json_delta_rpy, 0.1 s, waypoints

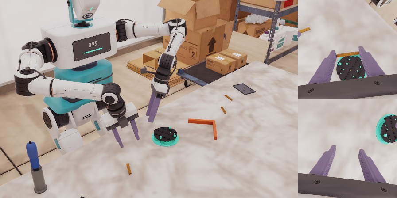R 549 -119 106, -1 29 -96, 33 91 27, 60. L 485 55 112, -1 -34 -94, -81 56 -19, 60. Base. Camera 1354 -753 911, -63 58 -51, 67 74 1

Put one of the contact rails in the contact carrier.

{"right": {"position": {"x": 29.0, "y": -26.3, "z": -21.6}, "rotation": {"roll": -10.0, "pitch": 0.4, "yaw": -6.6}}, "left": {"position": {"x": 16.4, "y": 18.0, "z": -5.4}, "rotation": {"roll": 10.4, "pitch": -2.1, "yaw": -15.7}, "grip": 0.42}}
